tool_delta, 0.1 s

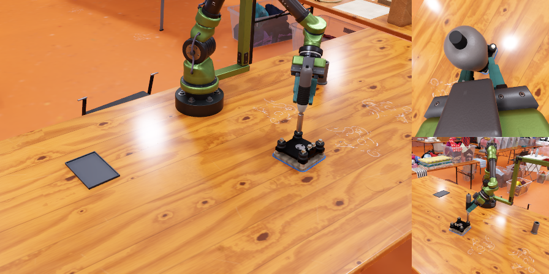R 290 657 1227, -17 76 -63, -96 1 27, 33. Camera 815, 1 54 84, 100 -1 0

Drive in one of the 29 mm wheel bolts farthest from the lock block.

R497501503499499500467
